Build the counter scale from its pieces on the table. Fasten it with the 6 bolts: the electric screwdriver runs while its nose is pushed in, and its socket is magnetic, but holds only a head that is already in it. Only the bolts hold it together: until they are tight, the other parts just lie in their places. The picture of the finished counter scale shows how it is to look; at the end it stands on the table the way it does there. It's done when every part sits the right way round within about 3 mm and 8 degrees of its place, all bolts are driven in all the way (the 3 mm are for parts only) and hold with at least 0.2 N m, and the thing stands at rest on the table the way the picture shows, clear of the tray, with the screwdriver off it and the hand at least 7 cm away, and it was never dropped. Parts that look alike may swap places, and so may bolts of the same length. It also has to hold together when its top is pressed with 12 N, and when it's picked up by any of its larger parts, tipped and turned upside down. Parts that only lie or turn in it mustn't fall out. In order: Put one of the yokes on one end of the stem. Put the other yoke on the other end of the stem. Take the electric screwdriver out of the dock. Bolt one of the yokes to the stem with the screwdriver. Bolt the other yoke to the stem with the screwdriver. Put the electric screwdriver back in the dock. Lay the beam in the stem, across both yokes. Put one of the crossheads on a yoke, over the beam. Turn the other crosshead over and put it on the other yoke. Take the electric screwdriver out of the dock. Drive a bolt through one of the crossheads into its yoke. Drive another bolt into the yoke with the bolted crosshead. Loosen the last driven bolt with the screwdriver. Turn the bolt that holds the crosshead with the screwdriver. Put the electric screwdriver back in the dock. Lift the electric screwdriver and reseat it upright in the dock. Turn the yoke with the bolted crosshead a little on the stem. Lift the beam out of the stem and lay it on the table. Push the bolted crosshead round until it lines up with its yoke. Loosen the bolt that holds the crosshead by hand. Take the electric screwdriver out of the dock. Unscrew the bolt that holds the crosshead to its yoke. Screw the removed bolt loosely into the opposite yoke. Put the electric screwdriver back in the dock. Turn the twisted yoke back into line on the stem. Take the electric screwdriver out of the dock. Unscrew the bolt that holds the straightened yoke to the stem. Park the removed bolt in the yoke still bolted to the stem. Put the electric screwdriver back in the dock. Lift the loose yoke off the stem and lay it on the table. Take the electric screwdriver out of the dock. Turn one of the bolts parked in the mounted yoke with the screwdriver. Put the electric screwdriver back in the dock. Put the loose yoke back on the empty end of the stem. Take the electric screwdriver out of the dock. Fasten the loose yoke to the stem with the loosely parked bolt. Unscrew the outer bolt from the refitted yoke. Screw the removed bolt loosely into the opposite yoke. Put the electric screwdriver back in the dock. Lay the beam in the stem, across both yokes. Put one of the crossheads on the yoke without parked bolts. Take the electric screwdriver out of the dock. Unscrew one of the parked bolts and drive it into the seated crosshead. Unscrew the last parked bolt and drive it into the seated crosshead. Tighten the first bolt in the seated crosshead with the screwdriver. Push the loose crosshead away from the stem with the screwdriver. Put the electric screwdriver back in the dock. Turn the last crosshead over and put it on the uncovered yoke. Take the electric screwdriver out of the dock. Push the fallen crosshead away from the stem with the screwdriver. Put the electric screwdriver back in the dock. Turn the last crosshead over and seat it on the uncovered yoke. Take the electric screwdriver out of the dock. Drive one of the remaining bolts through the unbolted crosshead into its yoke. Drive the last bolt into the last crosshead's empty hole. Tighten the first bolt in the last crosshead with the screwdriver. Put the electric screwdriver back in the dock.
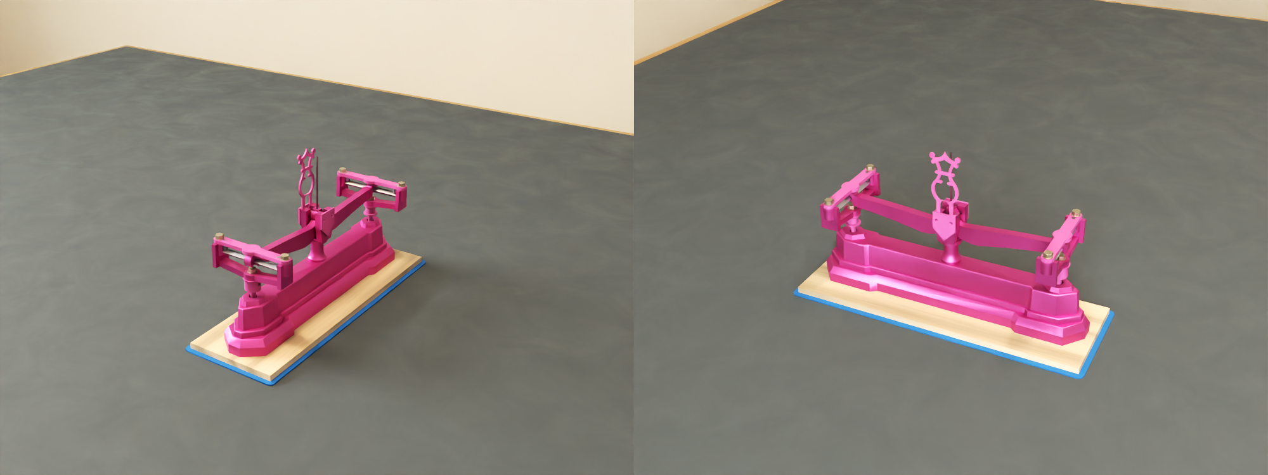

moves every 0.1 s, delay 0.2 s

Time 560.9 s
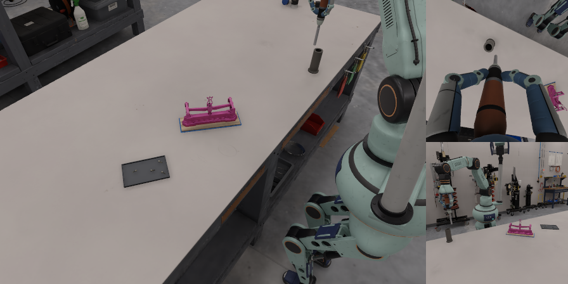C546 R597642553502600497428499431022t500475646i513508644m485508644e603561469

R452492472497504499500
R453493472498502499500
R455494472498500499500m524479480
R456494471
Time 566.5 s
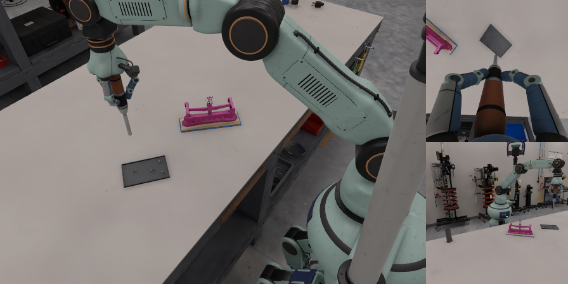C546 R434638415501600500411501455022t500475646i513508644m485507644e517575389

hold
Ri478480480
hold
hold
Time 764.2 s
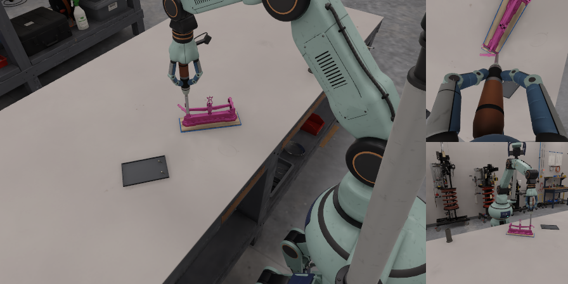C546 R475657463497600503518503402023t500475645i514507644m485508644e537564406

Rt498531483
Rt498531482
Rt498532482
Rt498532482
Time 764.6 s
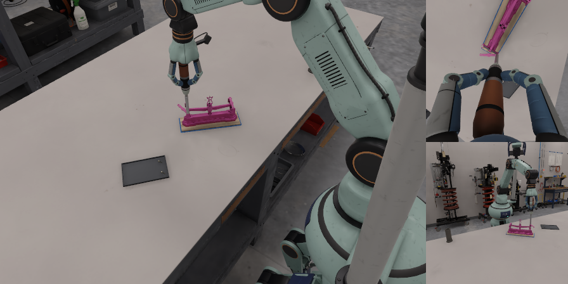C546 R475657463497600503518503402022t500475645i514507644m485508644e537564406

Rt498531482
Rt498531483
Rt498531483
Rt498531482
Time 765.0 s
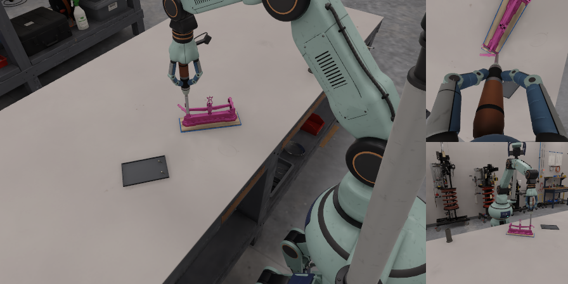C546 R475657463497600503518503402022t500475645i514508644m485508644e537564406

Rt498531482
Rt498531482m530479474
Rt498531482
Rt498531482
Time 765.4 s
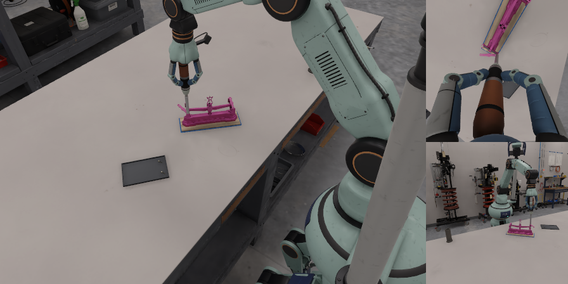C546 R475657463497600503518503402022t500475645i514508644m485508644e537564406

Rt498531482
Rt498531482
Rt498531483
Rt498531483
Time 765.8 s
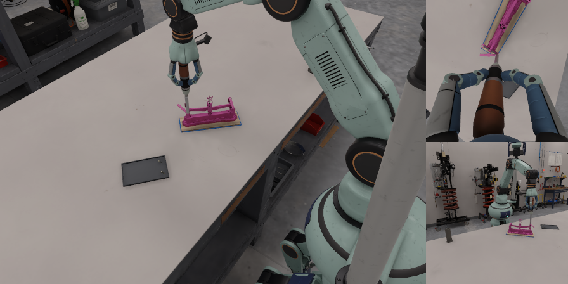C546 R475657463497600503518503402022t500475645i514508644m485508644e537564406

Rt498531483
Rt498531482m530478474
Rt498531482i476484482
Rt498531483
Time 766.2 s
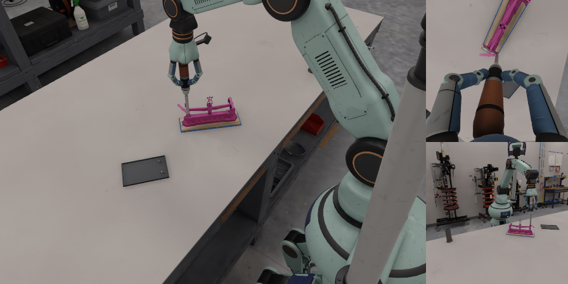C546 R475657463497600503518503402022t500475645i514508644m485508644e537564406

Rt498531483
Rt498531483
Rt498531483
Rt498531483
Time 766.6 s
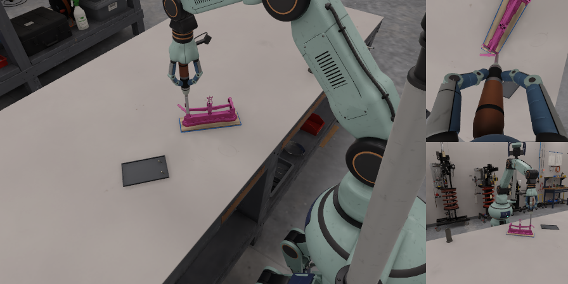C546 R475657463497600503518503402022t500475645i514508644m484508644e537564406

Rt498531483
Rt498531483
Rt498531483i477484482
Rt498531483
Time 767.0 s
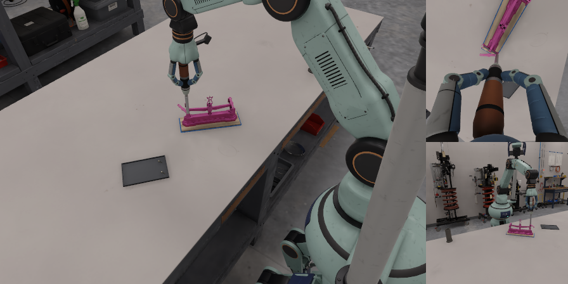C546 R475657463497600503518503402022t500475645i514508644m484508644e537564406

Rt498531482m530479474
Rt498531482
Rt498531483
Rt498531483
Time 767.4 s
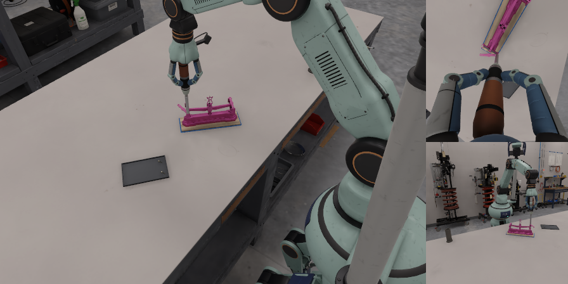C546 R475657463497600503518503402022t500475645i514508644m484508644e537564406

Rt498531483
Rt498531483
Rt498531483
Rt498531483
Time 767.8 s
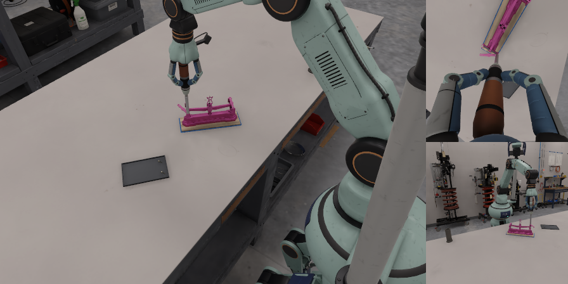C546 R475657463497600503518503402022t500475645i514508644m484508644e537564406

Rt498531483
Rt498531483
Rt498531483i477485482
Rt498531483
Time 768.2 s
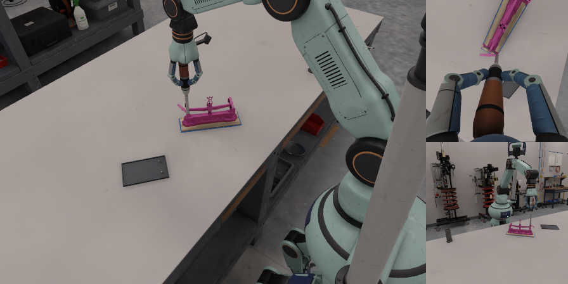C546 R475657463497600503518503402022t500475645i514508644m484508644e537564406

Rt498531482
Rt498531482
Rt498531483m530479475
Rt498531483
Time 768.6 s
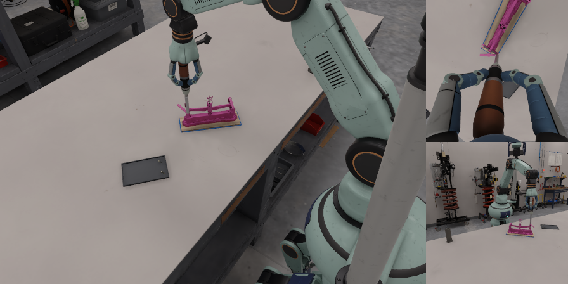C546 R475657463497600503518503402022t500475645i514508643m484508644e537564406

Rt498531483
Rt498531483
Rt498531483
Rt498531483
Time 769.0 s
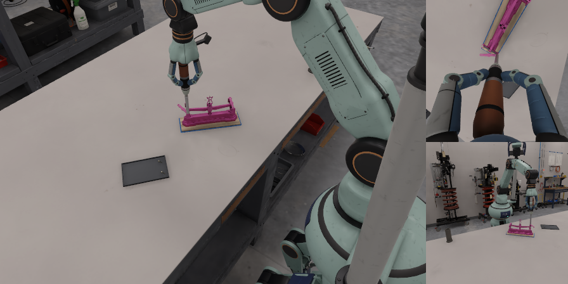C546 R475657463497600503518503402022t500476645i514508643m484508644e537564406

Rt498531483
Rt498531483
Rt498531483
Rt498531483
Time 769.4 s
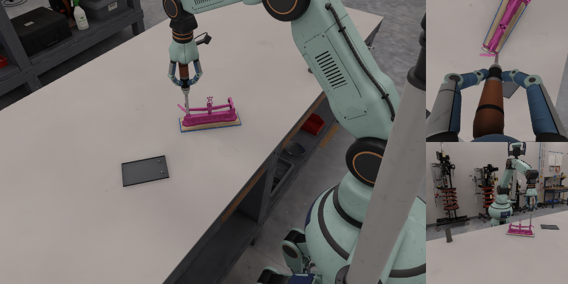C546 R475657463497600503518503402022t500476645i514508643m484508644e537564406

Rt498531483
Rt498531483
Rt498531483
Rt498531483
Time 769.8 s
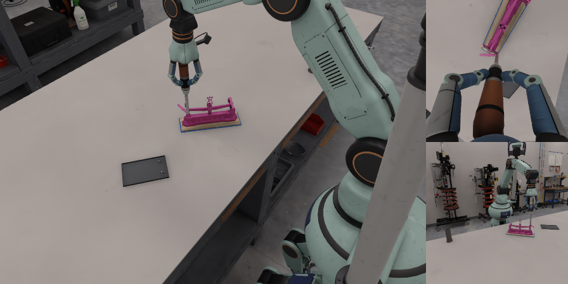C546 R475657463497600503518503402022t500476645i514508643m484508644e537564406

Rt498531483
Rt498531483
Rt498530483
Rt498530483
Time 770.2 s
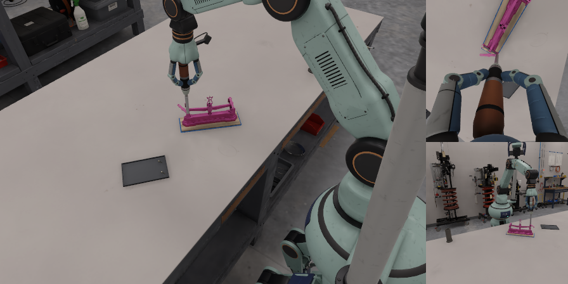C546 R475657463497600503518503402022t500476645i514508643m484508644e537564406

Rt498531483
Rt498531482m530479474
Rt498531483
Rt498530483
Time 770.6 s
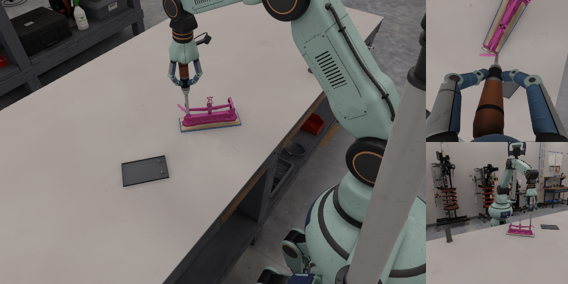C546 R475657463497600503518503402022t500476645i514508643m484508644e537564406

Rt498530483m530479475
Rt498531483
Rt498531483
Rt498531483m530479474
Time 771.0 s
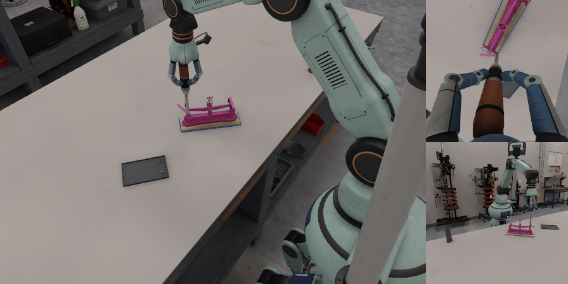C546 R475657463497600503518503402022t500476645i514508643m484508644e537564406

Rt498530483
Rt498530483
Rt498531483
Rt498531483
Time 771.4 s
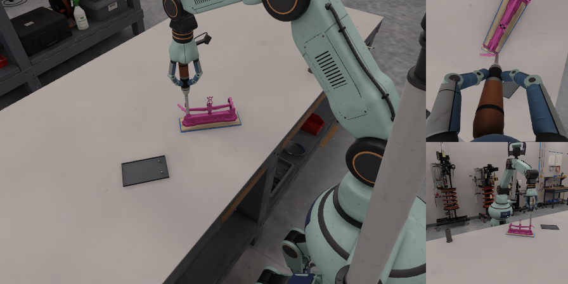C546 R475657463497600503518503402022t500475645i514508643m484508644e537564406

Rt498530483
Rt498530483
Rt498531483
Rt498531483
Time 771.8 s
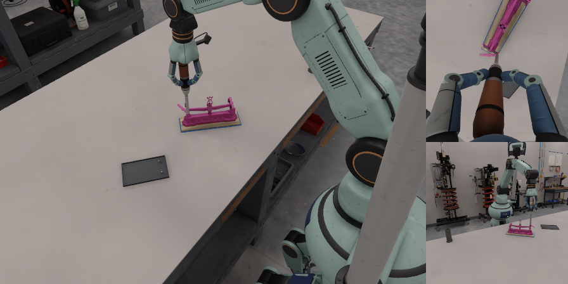C546 R475657463497600503518503402022t500476645i514508643m484508644e537564406

Rt498530483
Rt498530483
Rt498531483
Rt498531483
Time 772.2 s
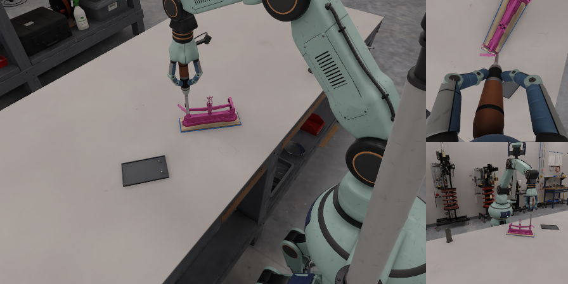C546 R475657463497600503518503402022t500476645i514508643m484508644e537564406

Rt498530483
Rt498530483
Rt498531483
Rt498531483
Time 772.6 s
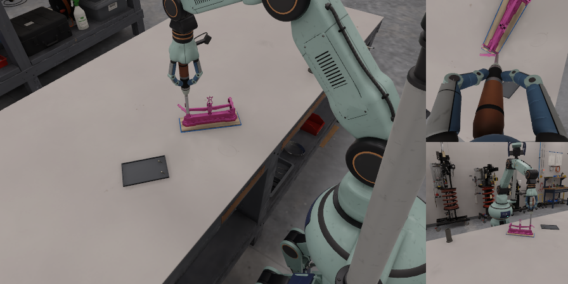C546 R475657463497600503518503402022t500475645i514508643m484508644e537564406

Rt498530483
Rt498530483
Rt498530483
Rt498531483m531479474
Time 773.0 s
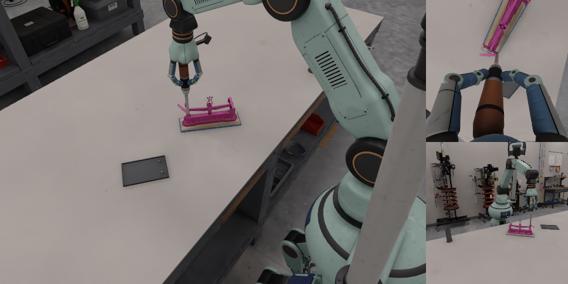C546 R475657463497600503518503402022t500476645i514508643m484508644e537564406

Rt498531483
Rt498530483
Rt498530483m530479474
Rt498530483
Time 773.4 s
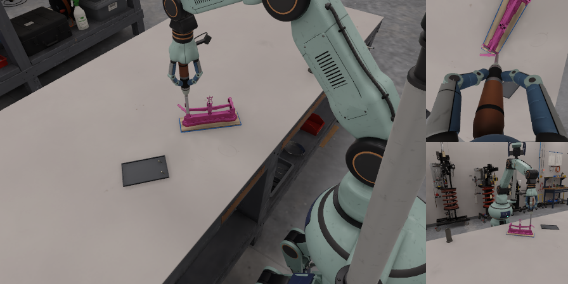C546 R475657463497600503518503402022t500476645i514508643m484508644e537564406

Rt498531483
Rt498531483m531479474
Rt498530483
Rt498530483
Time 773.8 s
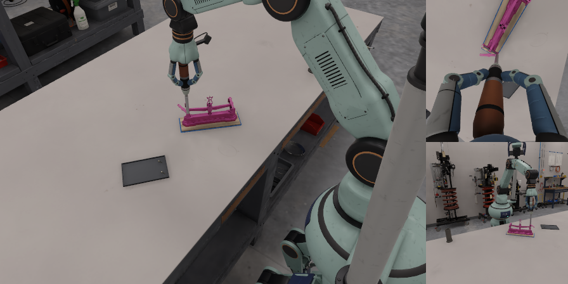C546 R475657463497600503518503402022t500476645i514508643m484508644e537564406

Rt498530483
Rt498531483
Rt498531483
Rt498530483
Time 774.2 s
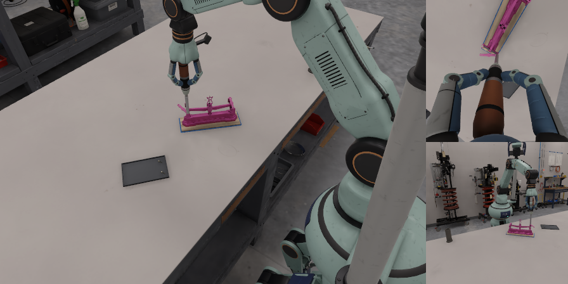C546 R475657463497600503518503402022t500476645i514508643m484508644e537564406

Rt498530483
Rt498530483
Rt498530483
Rt498530483
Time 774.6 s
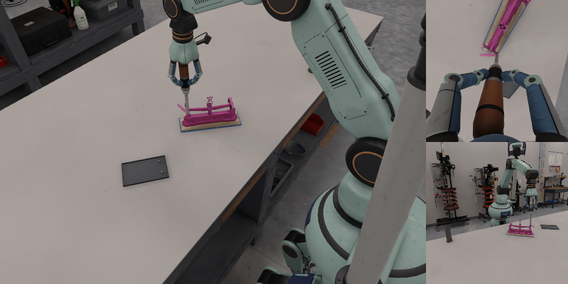C546 R475657463497600503518503402022t500475645i514508643m484508644e537564406

Rt498530483
Rt498530483
Rt498530483
Rt498530483
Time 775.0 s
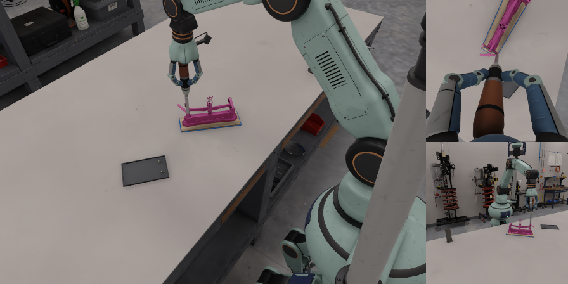C546 R475657463497600503518503402022t500475645i514508643m484508644e537564406

Rt498530483
Rt498530483
Rt498530483i477485482
Rt498530483
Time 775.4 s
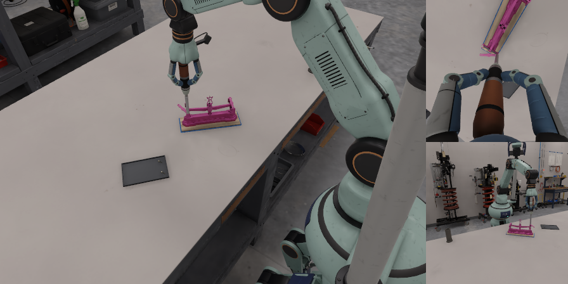C546 R475657463497600503518503402022t500475645i514508643m484508644e537564406

Rt498530483
Rt498530483
R500499500t498530483
R500498500t498530483
